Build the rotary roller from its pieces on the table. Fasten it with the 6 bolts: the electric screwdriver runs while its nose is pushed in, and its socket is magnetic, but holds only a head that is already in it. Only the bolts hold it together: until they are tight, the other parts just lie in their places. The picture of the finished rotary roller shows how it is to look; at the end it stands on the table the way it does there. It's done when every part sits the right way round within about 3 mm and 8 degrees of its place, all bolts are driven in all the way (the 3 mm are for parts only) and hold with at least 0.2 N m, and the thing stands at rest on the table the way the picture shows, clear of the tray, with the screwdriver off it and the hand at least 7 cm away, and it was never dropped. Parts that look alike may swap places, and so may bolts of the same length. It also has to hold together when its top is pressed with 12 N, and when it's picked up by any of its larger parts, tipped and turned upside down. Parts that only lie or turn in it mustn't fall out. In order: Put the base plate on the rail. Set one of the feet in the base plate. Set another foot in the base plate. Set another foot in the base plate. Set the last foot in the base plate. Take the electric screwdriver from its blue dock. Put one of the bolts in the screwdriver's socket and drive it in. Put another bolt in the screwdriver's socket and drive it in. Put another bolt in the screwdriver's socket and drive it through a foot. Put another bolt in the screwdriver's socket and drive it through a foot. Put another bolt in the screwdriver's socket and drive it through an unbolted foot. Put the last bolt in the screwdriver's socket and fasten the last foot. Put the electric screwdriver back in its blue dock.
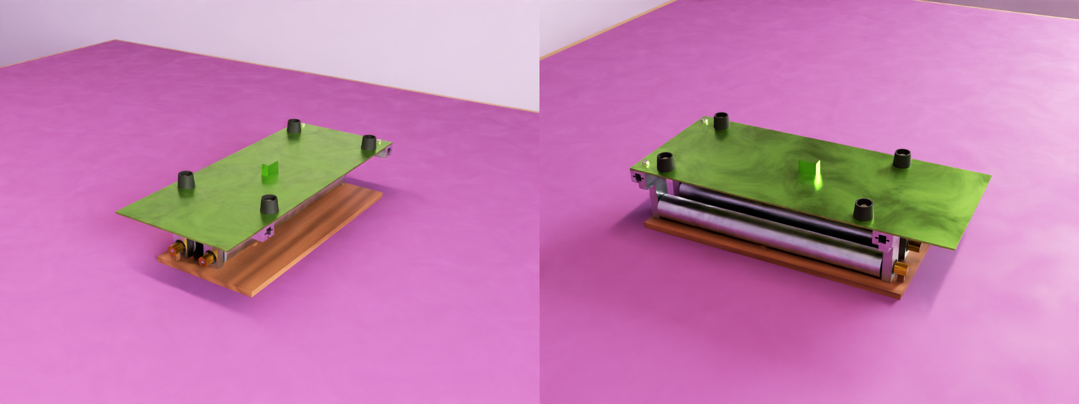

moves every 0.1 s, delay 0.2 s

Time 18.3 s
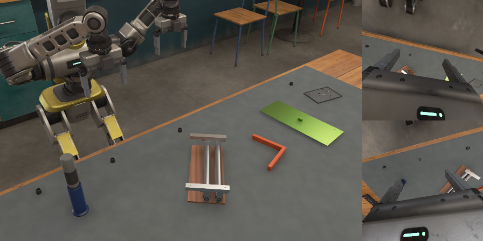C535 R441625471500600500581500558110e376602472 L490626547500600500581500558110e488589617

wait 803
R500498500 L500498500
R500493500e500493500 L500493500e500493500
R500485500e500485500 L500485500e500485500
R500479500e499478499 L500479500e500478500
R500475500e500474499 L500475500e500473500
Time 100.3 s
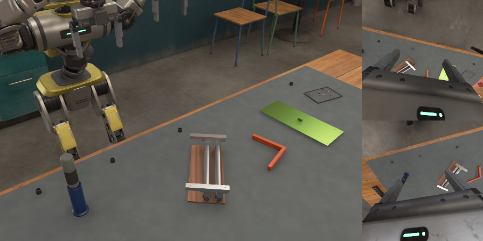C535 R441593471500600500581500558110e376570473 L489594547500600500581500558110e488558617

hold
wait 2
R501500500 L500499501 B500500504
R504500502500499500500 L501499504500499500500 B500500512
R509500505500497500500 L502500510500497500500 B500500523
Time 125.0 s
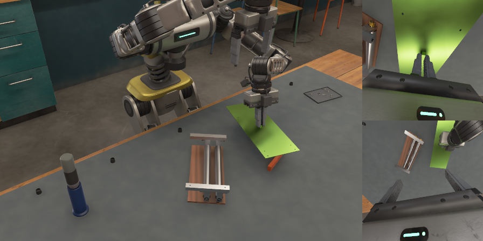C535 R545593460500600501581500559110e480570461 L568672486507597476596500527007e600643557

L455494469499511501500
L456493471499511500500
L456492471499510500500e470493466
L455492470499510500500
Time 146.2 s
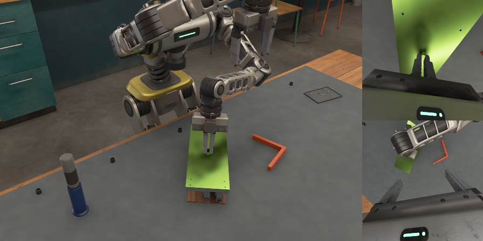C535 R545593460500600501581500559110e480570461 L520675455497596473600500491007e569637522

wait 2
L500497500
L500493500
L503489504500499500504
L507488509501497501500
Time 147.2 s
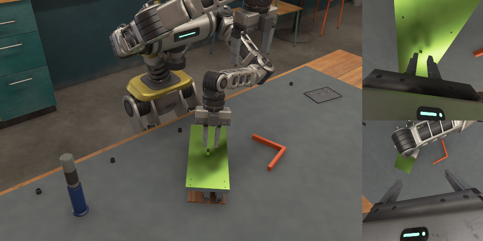C535 R545593460500600501581500559110e480570461 L523670459496596473600502495024e573636524

L532505540503488506500e529515537
L533505540504488506504
L533504540504488506500
L533504541505488506500e531499543
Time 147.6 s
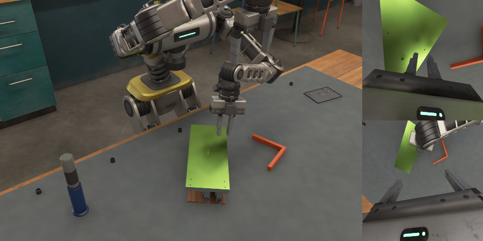C535 R545593460500600501581500559110e480570461 L536670474493597476599510511024e586642537

L533505542505488505500
L533505542505488505500
L532505542505488506500
L532504541504488505500
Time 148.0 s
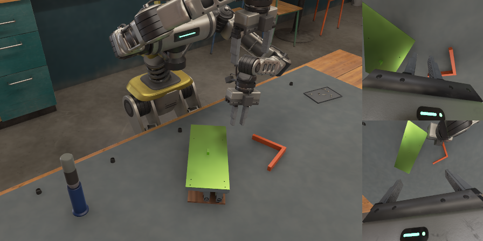C535 R545593460500600501581500559110e480570461 L551672491489597480594517529028e599643555

L532505541505488505500
L531505541505489505505
L531505541505489505500
L531506541505488505500
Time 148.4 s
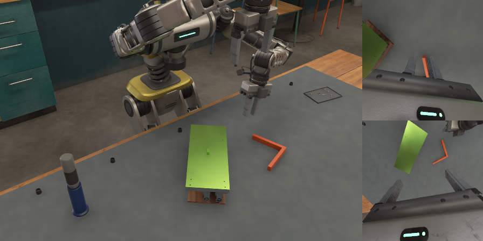C535 R545593460500600501581500559110e480570461 L565674508484597484586522547028e606641578

L531506542505488504500
L532505543505488504500
L532504542506488504500
L531504541506488504500
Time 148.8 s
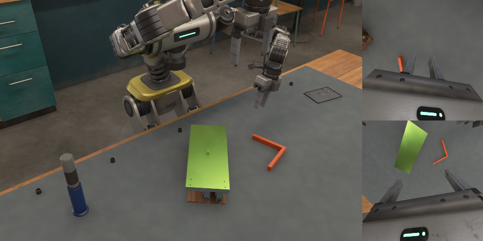C535 R545593460500600501581500559110e480570461 L579676526480597488575524562033e608632602

L530504541506489504500
L531504541506489504504
L531504542506488504500
L531503543506488504500
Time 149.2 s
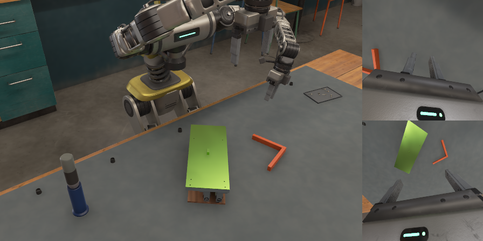C535 R545593460500600501581500559110e480570461 L593678543476597492561522576033e605616620

L531503544506488503500
L531504544506489503500
L529504543506489503500
L527504542507489503500
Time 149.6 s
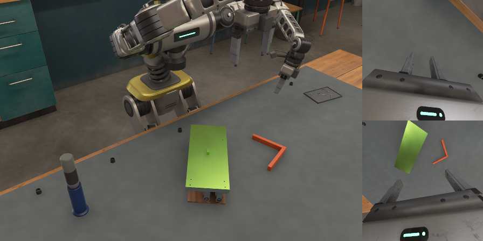C535 R545593460500600501581500559110e480570461 L607679561472596495545518587037e601601628

L527504542507488503500
L529504542507488503500
L529504542507489503500
L527505540507490503500
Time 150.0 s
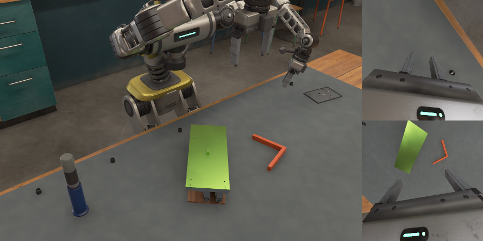C535 R545593460500600501581500559110e480570461 L621681582467594499526510596037e598595630

L523506533506492502500
L518508525504494501500
L511508516503496500500
L506507509502498500500
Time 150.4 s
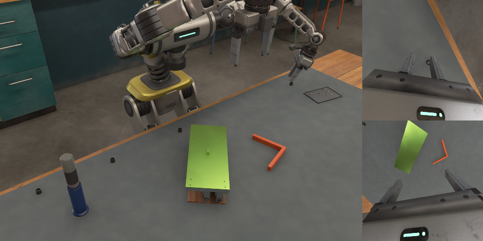C535 R545593460500600501581500559110e480570461 L632683596464593503514503599037e599597629

L502505504
hold
hold
hold
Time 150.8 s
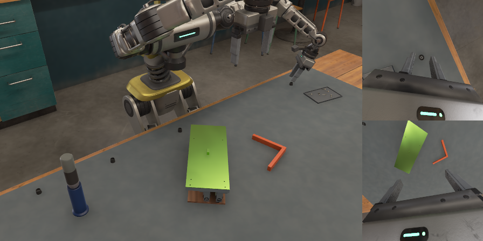C535 R545593460500600501581500559110e480570461 L635686600463593504510500599037e600600628

hold
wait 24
L500502500
L500505499
L500510500500499500500
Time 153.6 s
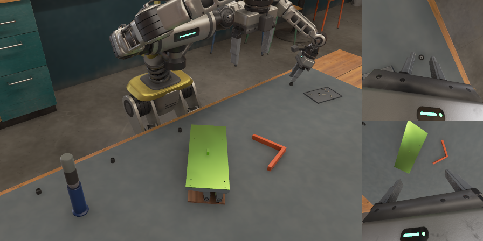C535 R545593460500600501581500559110e480570461 L635686600463593504510500599037e600600629

L499513500
L499512500
L499508500
L500504500
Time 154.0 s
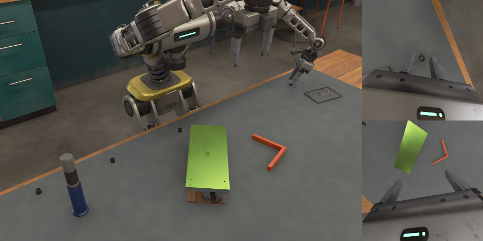C535 R545593460500600501581500559110e480570461 L635691600463593503509500600037e601602628

hold
L500500500500500501500
L500500500500500501463
L500500500500500500500
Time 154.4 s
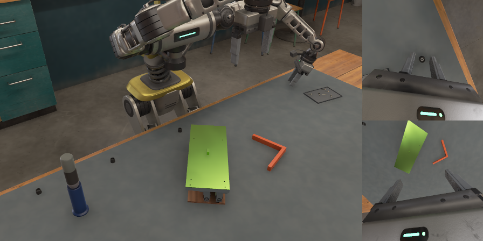C535 R545593460500600501581500559110e480570461 L635692600463593504509500600037e601603628

hold
L500500500
hold
hold
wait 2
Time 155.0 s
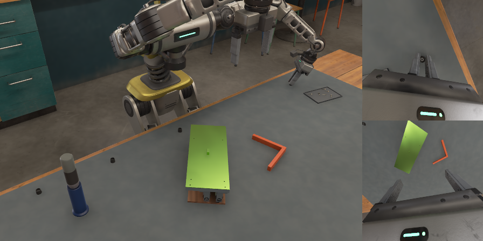C535 R545593460500600501581500559110e480570461 L635692600463593504509500600014e601603627

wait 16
L500497500
L500493500
L499487498
L496482495500499500500
L492480489500497500500
L487481482500495500500
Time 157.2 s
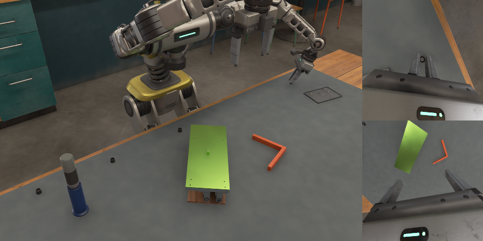C535 R545593460500600501581500559110e480570461 L634688600463593504509500600014e600600628

L481486472500494499500
L475491463500492499500
L471494458500491499500
L470496457500490499500
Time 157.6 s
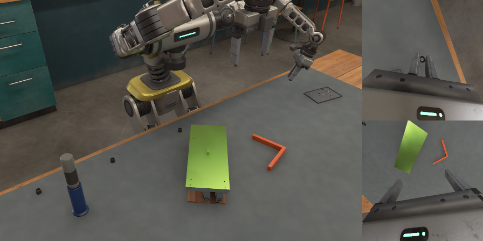C535 R545593460500600500581500559110e480570461 L629682593463593501503500600014e598595630

L469496457500490499500
L468494457500490499500
L469494456499490499500
L469495456499490500500
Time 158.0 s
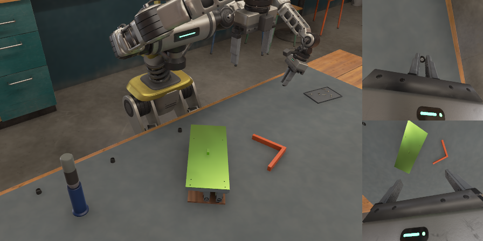C535 R545593460500600500581500559110e480570461 L614679572466594497487499599014e599596629

L468496455500490500500
L468496455500490500500
L468495456500490500500
L469495458499490499500
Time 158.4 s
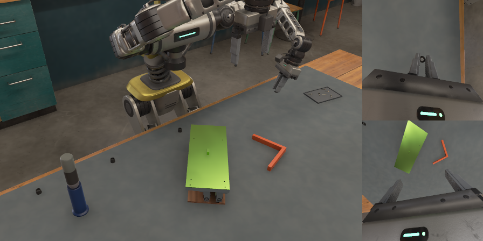C535 R545593460500600500581500559110e480570461 L601677556467594492475499597014e601603627

L469494458499490499500e510537473
L469493458500490500500
L469493458500490500500
L468495458499490501500
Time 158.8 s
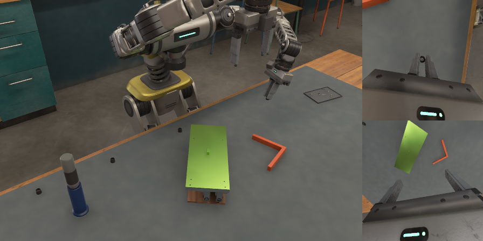C535 R545593460500600500581500559110e480570461 L587675538469594487461500592014e606620617

L468494458499490501500
L468494458499490500500
L468495459499490500500
L468496460499490501500
